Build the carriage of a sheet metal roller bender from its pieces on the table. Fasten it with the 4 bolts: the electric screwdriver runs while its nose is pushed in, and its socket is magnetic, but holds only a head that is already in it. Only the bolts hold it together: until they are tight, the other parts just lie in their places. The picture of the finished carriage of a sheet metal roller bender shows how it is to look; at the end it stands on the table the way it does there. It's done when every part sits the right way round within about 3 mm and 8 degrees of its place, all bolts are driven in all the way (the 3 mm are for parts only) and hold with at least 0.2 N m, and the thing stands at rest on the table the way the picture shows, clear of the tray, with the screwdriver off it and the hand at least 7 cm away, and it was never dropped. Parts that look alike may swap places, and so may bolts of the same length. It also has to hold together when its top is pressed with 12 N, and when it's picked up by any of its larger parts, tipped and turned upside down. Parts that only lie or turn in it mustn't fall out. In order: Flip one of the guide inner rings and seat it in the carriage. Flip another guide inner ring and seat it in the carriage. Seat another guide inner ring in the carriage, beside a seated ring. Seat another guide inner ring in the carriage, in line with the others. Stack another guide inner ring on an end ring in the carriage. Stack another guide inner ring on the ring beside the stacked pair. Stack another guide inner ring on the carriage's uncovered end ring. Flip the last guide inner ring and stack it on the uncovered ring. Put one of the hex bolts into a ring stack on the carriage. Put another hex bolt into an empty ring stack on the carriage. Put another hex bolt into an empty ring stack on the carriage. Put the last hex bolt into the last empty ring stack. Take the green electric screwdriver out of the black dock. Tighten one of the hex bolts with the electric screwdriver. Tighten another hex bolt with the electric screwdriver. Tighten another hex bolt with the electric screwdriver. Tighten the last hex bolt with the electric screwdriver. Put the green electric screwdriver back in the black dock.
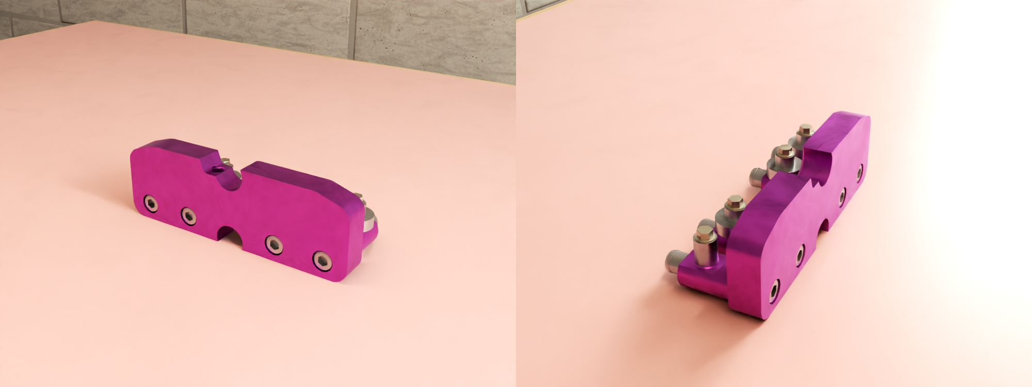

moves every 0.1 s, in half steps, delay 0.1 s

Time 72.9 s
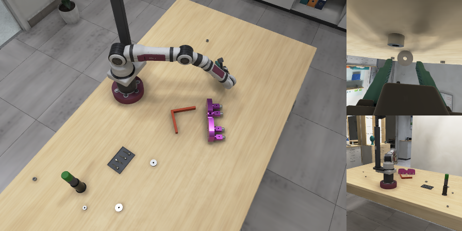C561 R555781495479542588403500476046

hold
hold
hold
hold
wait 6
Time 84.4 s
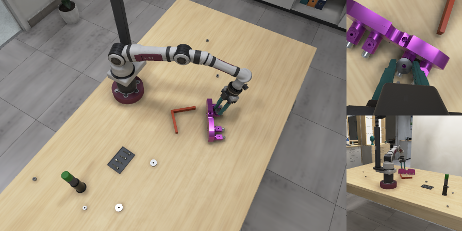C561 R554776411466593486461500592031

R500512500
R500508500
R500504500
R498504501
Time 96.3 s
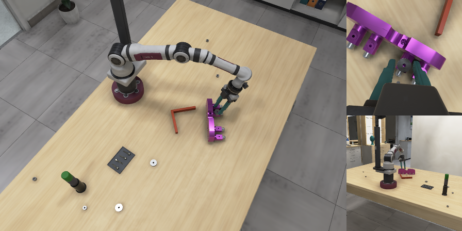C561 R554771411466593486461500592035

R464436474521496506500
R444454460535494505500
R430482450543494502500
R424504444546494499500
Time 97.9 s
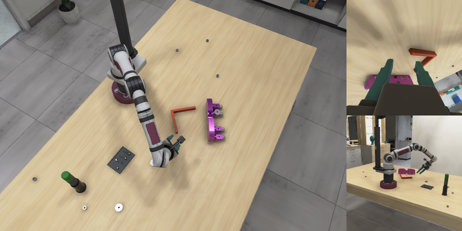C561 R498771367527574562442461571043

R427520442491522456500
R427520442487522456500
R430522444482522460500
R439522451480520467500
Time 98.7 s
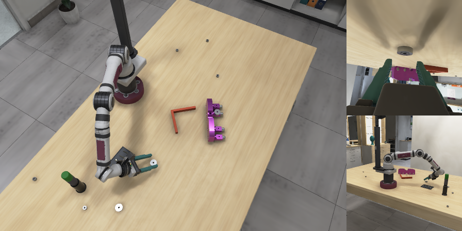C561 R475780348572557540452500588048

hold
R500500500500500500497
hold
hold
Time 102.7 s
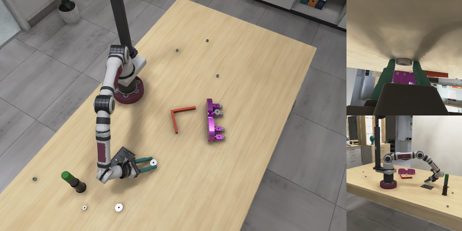C561 R475785348572557539452500588031

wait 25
R500498500
R502488499499498504500
R506474500501496508500
R521472506503486520500
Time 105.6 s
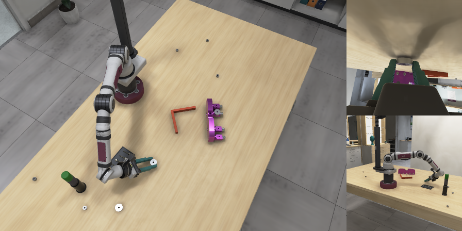C561 R475784348571559540452499588031

R539476510503478535500
R551476514500474549500
R556474517494474557500
R562476515489478561500
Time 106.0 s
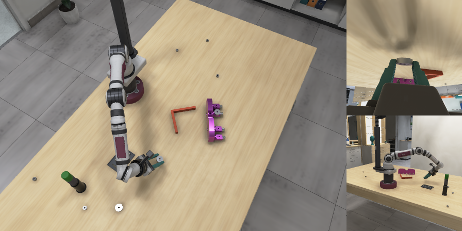C561 R484778350543576549441482579031

R567476515485480560500
R567474517477484556500
R567472517468490555500
R565472518463494553500
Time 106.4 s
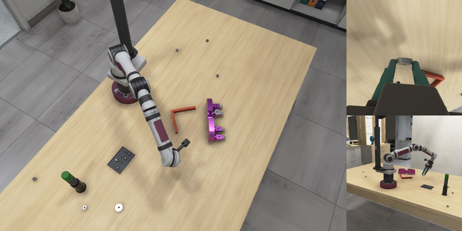C561 R498772354498592539442467575031

R565472516457494548500
R565474516451496542500
R563476517445498538500
R563488517443500530500
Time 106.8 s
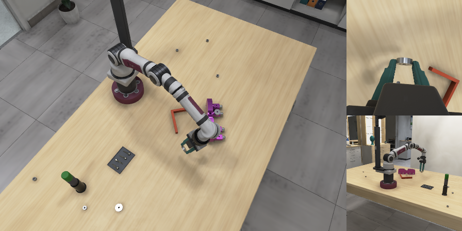C561 R512766358463593506451475583031

R563508517443500524500
R544544512458498514500
R523576505479498505500
R509574501
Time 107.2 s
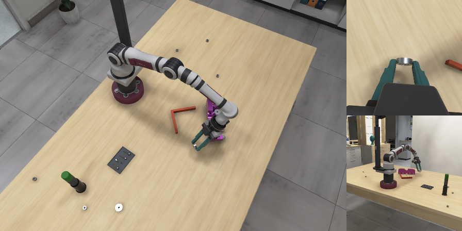C561 R523771361450582474452498588031

R503554501499500498500
R500528500
hold
R497502499
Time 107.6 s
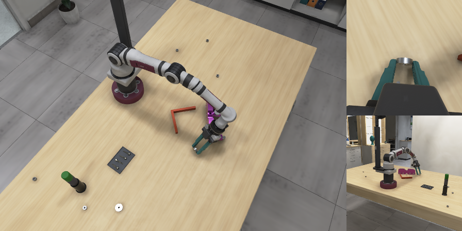C561 R524781361450582473452500588031

hold
R500500500
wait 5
R500502500
R500510500
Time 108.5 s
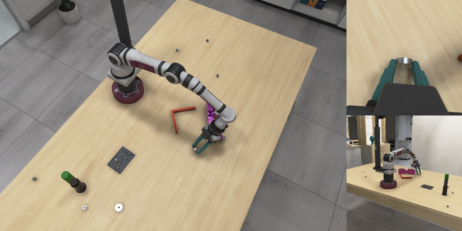C561 R524781361450582473453500588031

R500514500
R499512498
hold
R500502500
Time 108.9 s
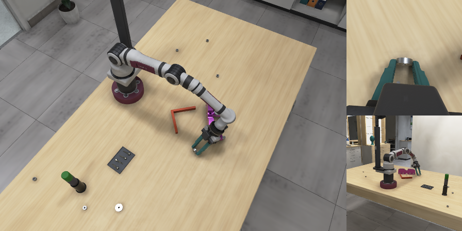C561 R524784361450582473453500588031

hold
hold
hold
R500502500500500500500
hold
hold
R500502500500500500515
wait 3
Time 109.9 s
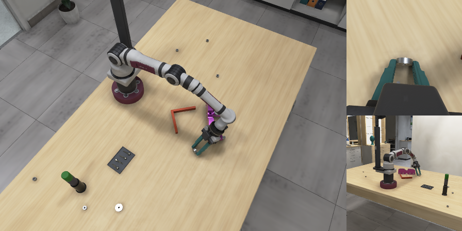C561 R524784361450582473453500588032

hold
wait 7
R500494500
R500484500503500497500
R499482498508500487500
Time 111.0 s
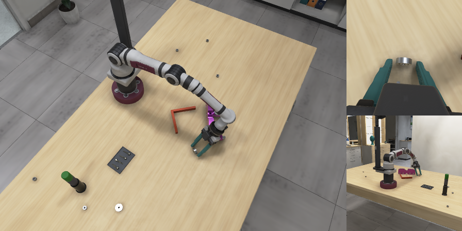C561 R524783361450582473453500588046

R499486498514500474500
R498492501521500461500
R498496501526500453500
R498498501527500449500
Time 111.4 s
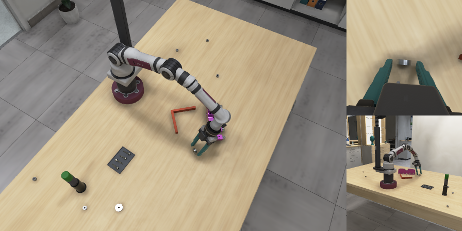C561 R524781361466592482452500588046

R500500500529502448500
R500500500527502450500
R499498498526500453500
R499498498526500453500
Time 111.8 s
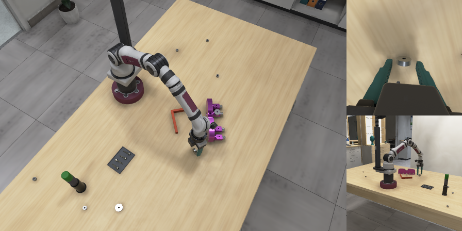C561 R523781361503600501453500588046

R498500501527500450500
R498500501529500448500
R500500500529498448500
R500502500529498448500
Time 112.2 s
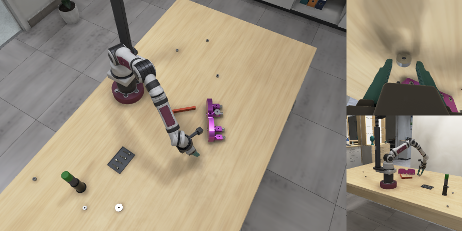C561 R523781360538590520453500588046

R500502500530500445500
R502500499528500446500
R500500500527500449500
R498500501523500456500
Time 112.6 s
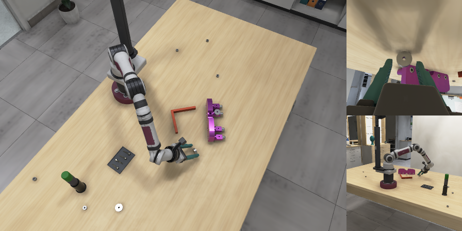C561 R523781360568563537452500588046

R500500500519500468500
R500500500511500482500
hold
R500500500501502497500
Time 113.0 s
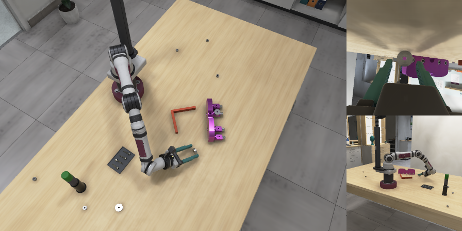C561 R523781360581539544452500588046

hold
R499502503500500500500
hold
R500500500
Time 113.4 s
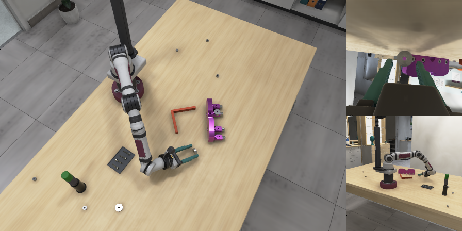C561 R523781360581538544453500588046

hold
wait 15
R502506499
R504516499
R502518499
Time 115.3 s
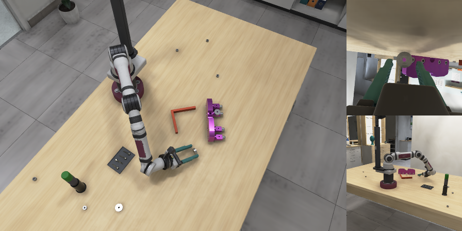C561 R523782360581538544452500588046

R500514500
R499508498
hold
hold
